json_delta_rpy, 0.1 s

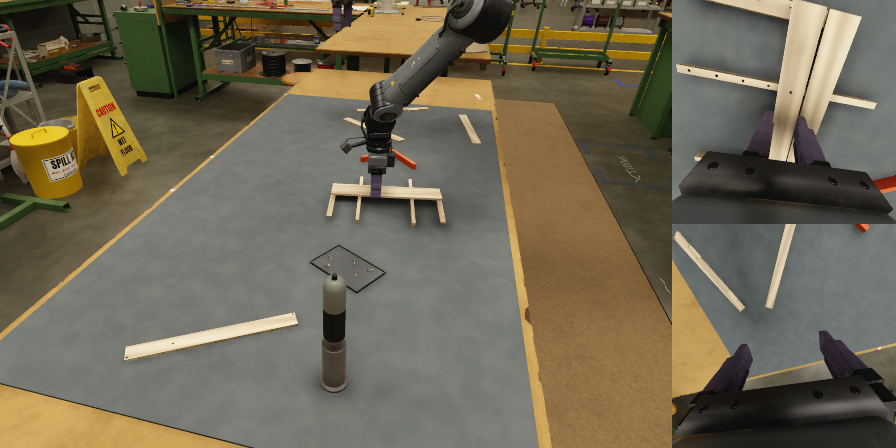R 597 -275 368, 0 0 -100, 0 100 0, 94. L 301 263 32, 0 0 -100, 26 -97 0, 30. Base. Camera 28 1338 626, 29 -79 -54, -94 -35 1

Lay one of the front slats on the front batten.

{"left": {"position": {"x": 0.3, "y": -0.9, "z": 1.1}, "grip": 0.29}}
